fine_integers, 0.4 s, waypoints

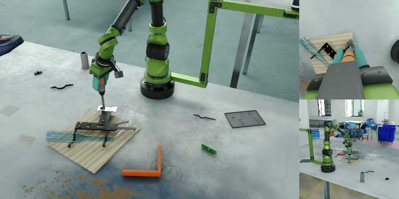R 278 -141 162, -6 -31 -95, -99 17 0, 35. Camera 1054 430 787, -73 -33 -60, -41 91 0
27795,-14075,16238,18525,-22003,3011,3510

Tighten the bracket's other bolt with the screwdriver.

27773,-13992,15787,18382,-22098,2985,0
